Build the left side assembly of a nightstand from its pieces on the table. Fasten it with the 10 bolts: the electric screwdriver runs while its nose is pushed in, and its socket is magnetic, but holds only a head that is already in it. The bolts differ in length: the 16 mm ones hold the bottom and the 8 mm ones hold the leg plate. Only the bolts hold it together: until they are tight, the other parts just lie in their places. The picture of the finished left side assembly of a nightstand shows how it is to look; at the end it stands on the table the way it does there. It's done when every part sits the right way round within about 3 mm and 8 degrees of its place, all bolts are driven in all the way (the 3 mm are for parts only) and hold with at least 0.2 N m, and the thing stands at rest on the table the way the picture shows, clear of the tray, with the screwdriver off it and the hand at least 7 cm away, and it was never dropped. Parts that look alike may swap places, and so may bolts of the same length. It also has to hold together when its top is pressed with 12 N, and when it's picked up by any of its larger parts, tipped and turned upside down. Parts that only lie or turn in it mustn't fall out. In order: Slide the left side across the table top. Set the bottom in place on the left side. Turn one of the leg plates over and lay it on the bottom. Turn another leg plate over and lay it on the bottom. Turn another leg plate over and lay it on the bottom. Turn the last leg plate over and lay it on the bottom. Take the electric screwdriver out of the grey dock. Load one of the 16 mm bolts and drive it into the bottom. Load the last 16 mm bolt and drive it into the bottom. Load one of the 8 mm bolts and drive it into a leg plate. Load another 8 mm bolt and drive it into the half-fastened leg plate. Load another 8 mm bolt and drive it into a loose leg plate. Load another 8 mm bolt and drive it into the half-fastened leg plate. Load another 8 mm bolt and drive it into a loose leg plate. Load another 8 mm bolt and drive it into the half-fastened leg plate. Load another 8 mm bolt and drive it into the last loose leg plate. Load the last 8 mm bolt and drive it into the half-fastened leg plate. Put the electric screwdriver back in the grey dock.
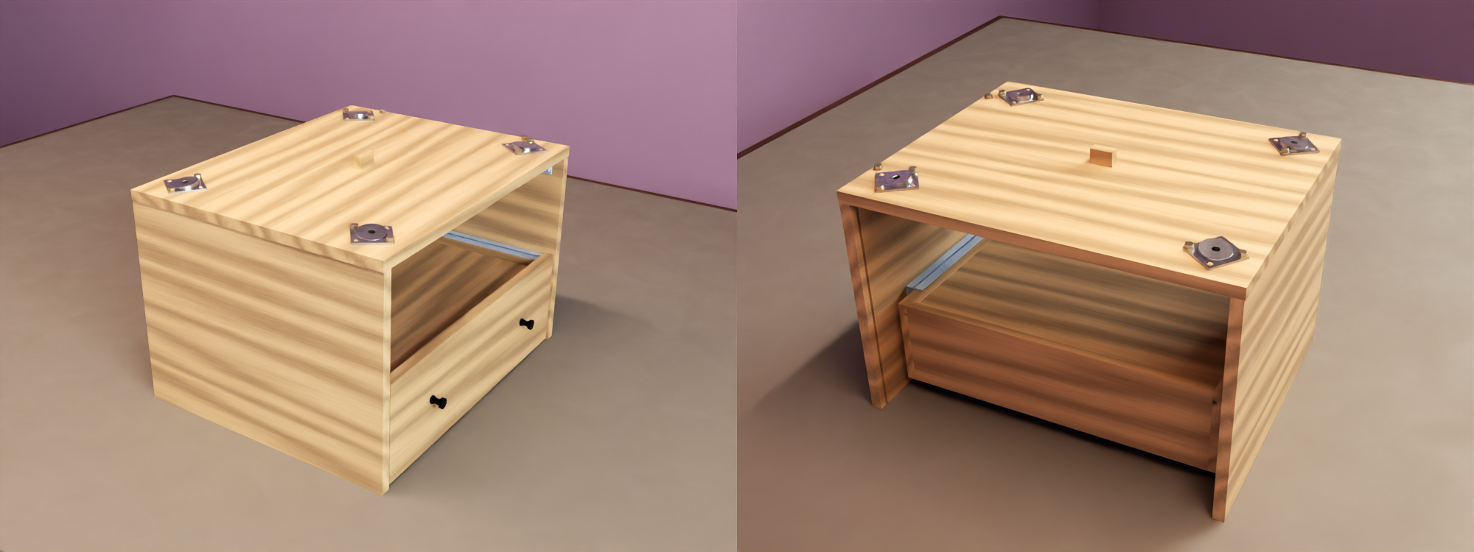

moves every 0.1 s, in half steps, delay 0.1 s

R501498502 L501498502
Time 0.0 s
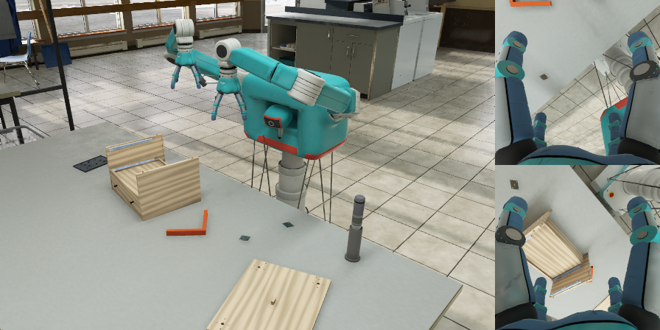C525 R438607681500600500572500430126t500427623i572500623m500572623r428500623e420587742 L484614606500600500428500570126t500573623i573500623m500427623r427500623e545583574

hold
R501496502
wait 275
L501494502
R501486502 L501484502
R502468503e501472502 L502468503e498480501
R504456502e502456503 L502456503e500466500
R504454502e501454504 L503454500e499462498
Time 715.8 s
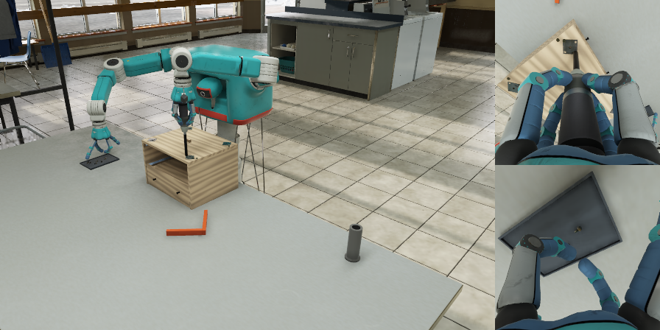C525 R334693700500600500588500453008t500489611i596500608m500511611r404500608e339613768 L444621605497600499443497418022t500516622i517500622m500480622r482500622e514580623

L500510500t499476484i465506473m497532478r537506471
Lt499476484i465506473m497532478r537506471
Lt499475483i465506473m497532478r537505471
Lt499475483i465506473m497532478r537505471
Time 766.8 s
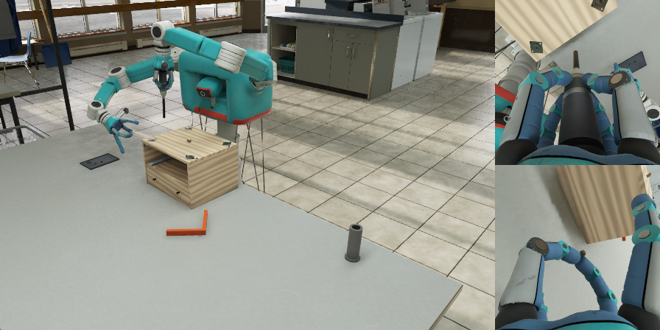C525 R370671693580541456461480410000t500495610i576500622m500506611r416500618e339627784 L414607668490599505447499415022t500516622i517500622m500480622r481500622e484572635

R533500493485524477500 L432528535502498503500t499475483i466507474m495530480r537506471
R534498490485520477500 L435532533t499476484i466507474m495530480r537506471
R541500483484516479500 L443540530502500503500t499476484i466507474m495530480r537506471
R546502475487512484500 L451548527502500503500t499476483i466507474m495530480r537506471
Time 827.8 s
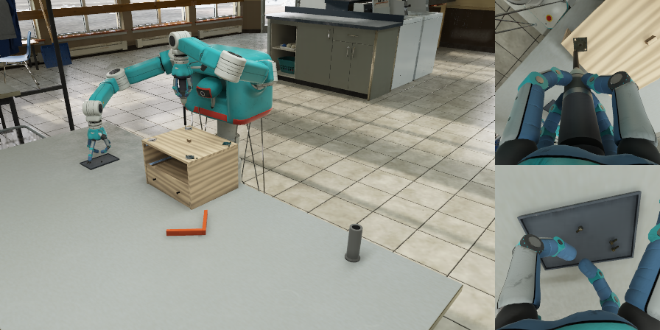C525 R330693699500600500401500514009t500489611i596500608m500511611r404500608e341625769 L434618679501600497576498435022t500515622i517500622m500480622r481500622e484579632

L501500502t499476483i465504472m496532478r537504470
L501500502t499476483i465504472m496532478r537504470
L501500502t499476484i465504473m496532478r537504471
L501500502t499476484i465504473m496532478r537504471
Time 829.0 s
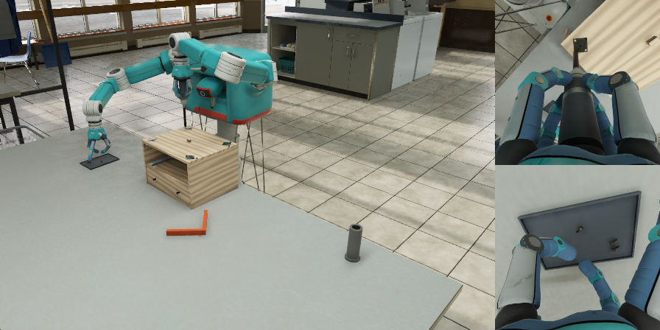C525 R330693699500600500401500514009t500489611i596500608m500511611r404500608e341625769 L434619679501600497576498435022t500515622i517500622m500480622r481500622e484580631

L503504501t499476484i465504473m496532478r537504471
L501506502t499476484i465504472m496532478r537504470
L501508502t499476484i465504472m496532478r537504470
Lt499476484i465504473m496532478r537504471
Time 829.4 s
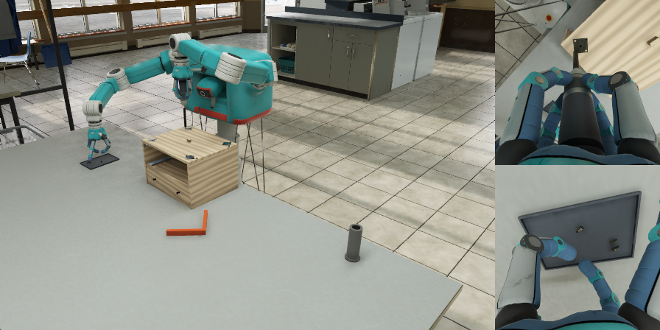C525 R330693699500600500401500514009t500489611i596500608m500511611r404500608e341625769 L434620679500600497576498435021t500515622i517500622m500480622r481500622e484581631

Lt499476484i465504473m496532478r537504471
R500496500 Lt499476484i465504473m496532478r537504471
Lt499476484i465504473m496532478r537504471
Lt499476484i465504473m496532478r537504471e496518498
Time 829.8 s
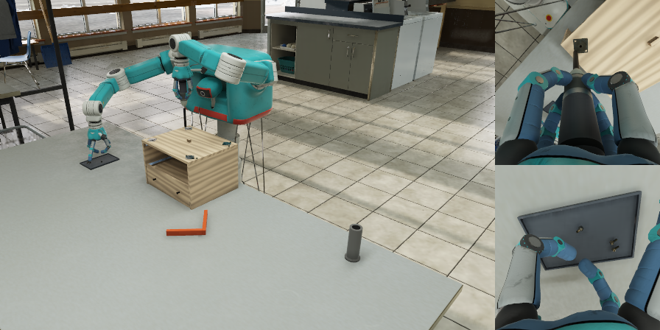C525 R330693699500600500401500514009t500489611i596500608m500511611r404500608e341625769 L434620679500600497576498435021t500515622i517500622m500480622r481500622e484581631

L503506501t499476484i465504473m496532478r537504471
Lt499476484i465504473m496532478r537504471
Lt499476484i465504473m496532478r537504471
Lt499476484i465504473m496532478r537504471
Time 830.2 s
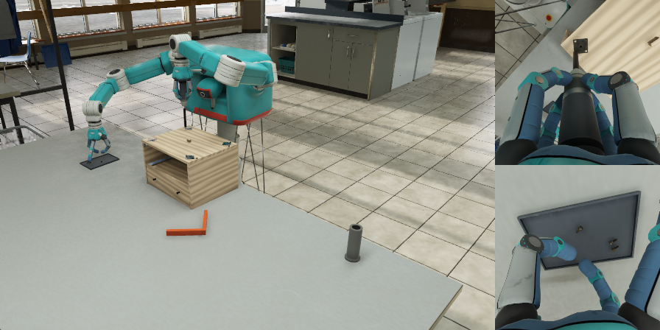C525 R330693699500600500401500514009t500489611i596500608m500511611r404500608e341626769 L434621679500600497576498435021t500515622i517500622m500480622r481500622e484583631

L500504500t499476484i465504473m496532478r537504471
L500506500t499476484i465504473m496532478r537504471
Lt499476484i465504472m496532478r537504470
Lt499476484i465504473m496532478r537504471
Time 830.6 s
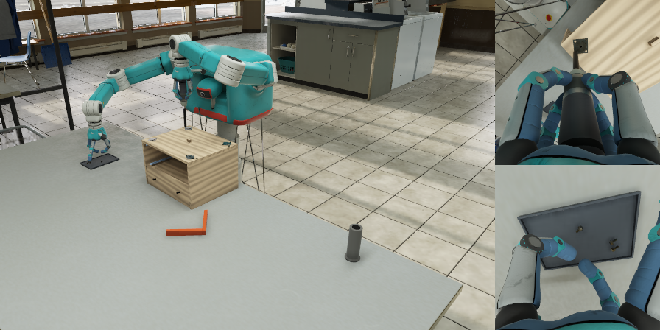C525 R330693699500600500401500514009t500489611i596500608m500511611r404500608e341626769 L434621679500600497576498435021t500515622i517500622m500480622r482500622e484583631

Lt499476484i465504473m496532478r537504471
Lt499476484i465504473m496532478r537504471
L503506501t499476484i465504473m496532478r537504471
Lt499476484i465504473m496532478r537504471
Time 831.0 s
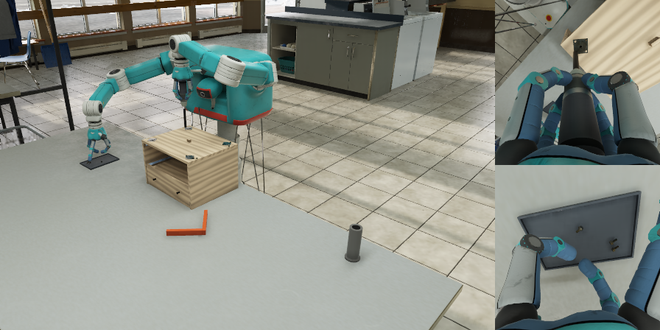C525 R330693699500600500401500514009t500489611i596500608m500511611r404500608e341626769 L434621679500600497576498435021t500515622i517500622m500480622r481500622e484583631

Lt499476484i465504473m496532478r537504471
Lt499476484i465504473m496532478r537504471
Lt499476484i465504473m496532478r537504471
Lt499476484i465504473m496532478r537504471
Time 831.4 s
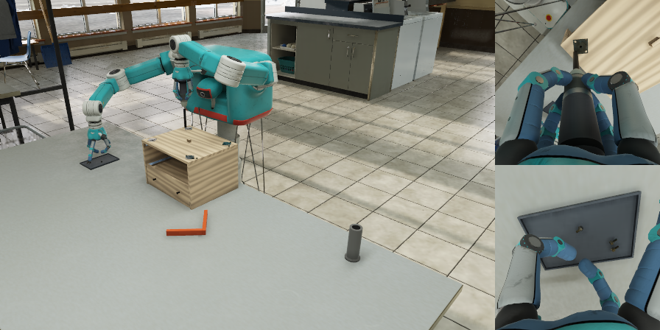C525 R330693699500600500401500514009t500489611i596500608m500511611r404500608e341626769 L434621679500600497576498435021t500515622i517500622m500480622r481500622e484583631

L500506500t499476484i465504473m496532478r537504471
Lt499476484i465504473m496532478r537504471
R502500499 Lt499477485i465504473m496532478r537504471
R503506498500502500500 L503504501t499477485i465504473m496532478r537504472
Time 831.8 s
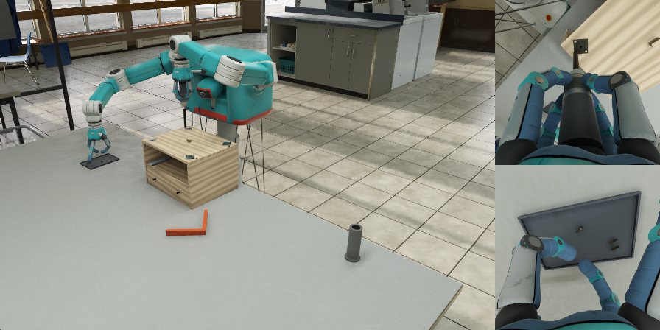C525 R330693699500600500401500514009t500489611i596500608m500511611r404500608e341626769 L434622679500600497576498435022t500515622i517500622m500480622r481500622e484583631

R504514495500506500500 Lt499476484i465504472m496532478r537504471
R506522491500508500500 Lt499476484i465504473m496532478r536504472
R508526490500506500500 Lt499476484i465504473m496532478r536504472
R507526493500506500500 Lt499477484i465504473m496532478r537504471
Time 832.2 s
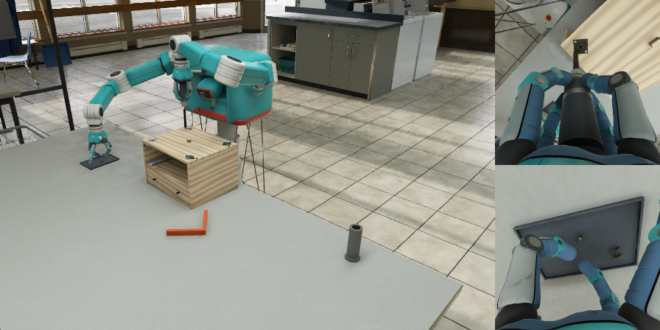C525 R331697697500600500402500518009t500489611i596500608m500511611r404500608e342628767 L434622679500600497576498435022t500515622i517500622m500480622r481500622e484583631

R504522495 Lt499476484i465504473m496532478r537504471
R503518498 Lt499476484i465504473m496532478r537504472
R502512499 Lt499476484i465504473m496532478r536504472
R500508500 Lt499477484i465504472m496532478r537504471
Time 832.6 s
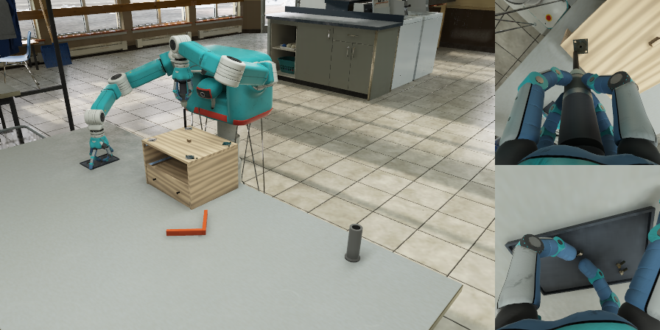C525 R332702696500600500402500520009t500489611i596500608m500511611r404500608e344631765 L434622679500600497576498435022t500515622i517500622m500480622r481500622e484583631

R500504500 Lt499477484i465504473m496532478r537504471
R501502502 Lt499476484i465504473m496532478r536504472
R501502502 L500506500t499476484i465504473m496532478r536504472
Rm500500501 Lt499476484i465504473m496532478r536504472
Rt500499501 Lt499477485i465504473m496532478r537504471
Lt499477485i465504473m496532478r537504471
Lt499476484i465504473m496532478r537504471
Lt499476484i465504473m496532478r536504472
Rt500502501m500498501 Lt499476484i465504473m496532478r536504472
Rt500504501m500496501 Lt499477484i465504473m496532478r537504471
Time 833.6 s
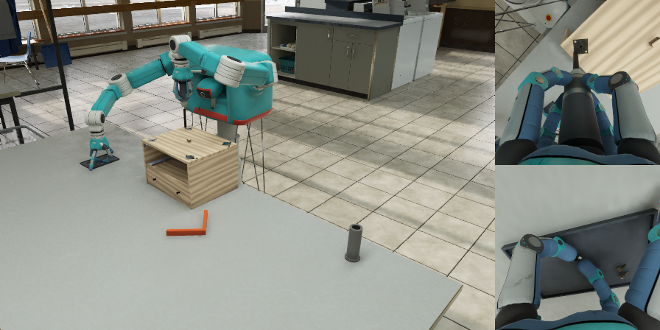C525 R332703696500600500402500520008t500489610i596500608m500511610r404500608e344631765 L434622679500600497576498435022t500515622i517500622m500480622r481500622e484583631

Rm500496501 Lt499477484i465504473m496532478r537504471
Rt500504501m500496501 Lt499476484i465504473m496532478r537504471
Rt500504501m500501501 Lt499476484i465504473m496532478r536504472
Rt500499500i499500501m500499500r501500501 Lt499476484i465504473m496532478r536504472
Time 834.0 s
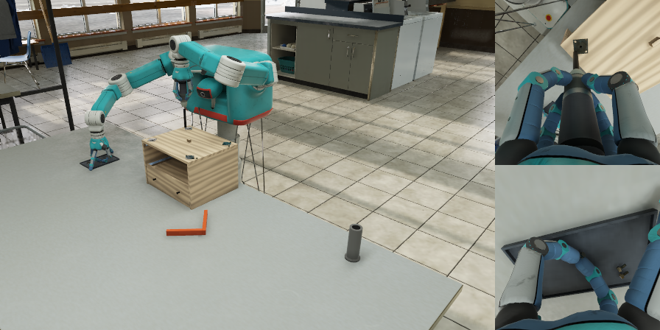C525 R332703696500600500402500520000t500494611i596500608m500506611r404500608e344631765 L434622679500600497576498435022t500515622i517500622m500480622r481500622e484583631

Rt500499500 Lt499477484i465504473m496532478r537504471
Rm500499500r502500502 Lt499477484i465504473m496532478r537504471
Ri498500502r502500502 Lt499476484i465504473m496532478r537504471
Rm500499499 Lt499476484i465504473m496532478r536504472
Rt500502498i497500503m500496497r504500503 Lt499476484i465504473m496532478r536504472
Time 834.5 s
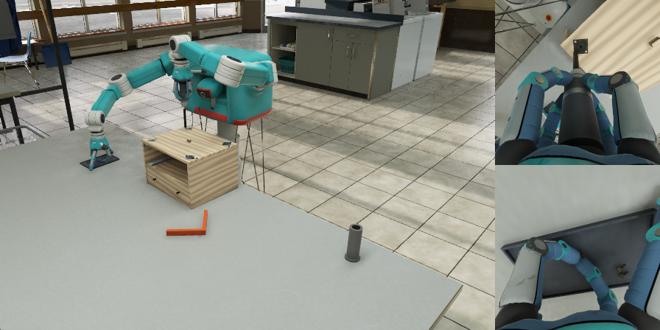C525 R332703696500600500402500520000t500494610i595500609m500506610r405500610e344631765 L434622679500600497576498435022t500515622i517500622m500480622r481500622e484583631

Ri495500504r505500504 Lt499477484i465504473m496532478r537504471
Ri495500504r505500504 Lt499477485i465504473m496532478r537504471
R501500502t500503498i495500504m500495497r505500504 Lt499476484i465504473m496532478r537504471
R501496502i495500504r506500504 Lt499476484i465504473m496532478r536504472
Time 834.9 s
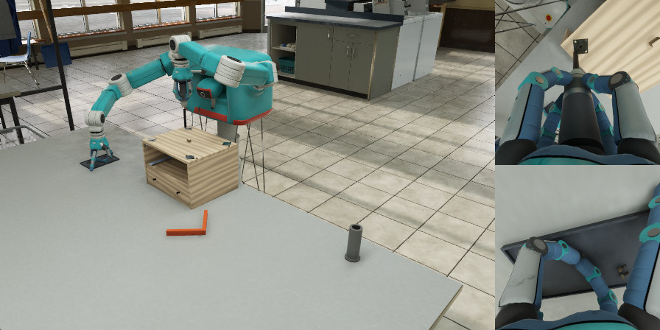C525 R332703696500600500402500520000t500494610i591500613m500506610r409500613e344631765 L434622679500600497576498435022t500515622i517500622m500480622r481500622e484583631

R501490502 Lt499476484i465504473m496532478r536504472
R500480500 Lt499477484i465504473m496532478r537504471
R500472500i496500502r506500504 Lt499477485i465504473m496532478r537504471
R500472500i498500501r506500503 Lt499476484i465504473m496532478r537504471
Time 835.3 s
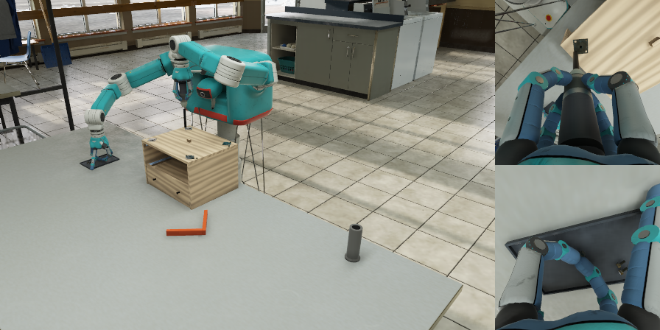C525 R332702696500600500402500520000t500494610i587500616m500506610r413500615e344631765 L434622679500600497576498435022t500515622i517500622m500480622r481500622e484583631

R500476500i499500501r506500503 Lt499476484i465504473m496532478r537504471
Ri495500503r506500503 Lt499476484i465504473m496532478r537504471
Ri496500502r505500503 Lt499477484i465504472m496532477r537504471
R501496502i498500501r504500502 Lt499477484i465504472m496532477r537504471
